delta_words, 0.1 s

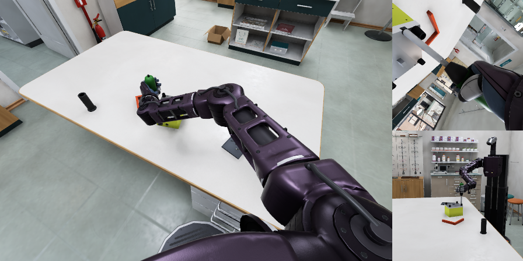R -161 435 550, 45 14 88, -90 7 44, 0, tips 13 36 100, 18 39 104, 5 29 100, -10 38 102, -24 40 91. Base. Head -18 54. Camera 1419, 0 81 59, 100 0 0

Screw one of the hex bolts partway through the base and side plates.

R down 3 away 1 tipaway 0t504525487i496471478m501497498r500501500l499498500 B500500500
